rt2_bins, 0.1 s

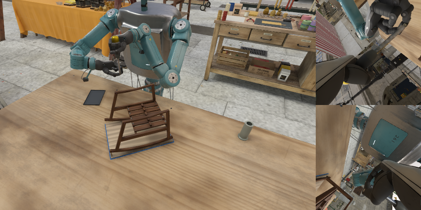R 457 57 203, 8 97 -24, -100 7 -4, 0, tips 19 40 106, 20 53 107, 6 45 65. L 510 81 360, 91 42 -2, -42 91 -3, 0, tips 35 -63 103, 20 -36 69, 5 -35 68. Base. Camera 1086 590 678, -68 -34 -65, -46 89 1

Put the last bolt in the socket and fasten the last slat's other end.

0 128 128 129 129 128 130 255 128 128 128 128 128 128 128 128 128 128 128 128 128 128 128 255 128 128 128 128 128 128 128 128 128 128 128 128
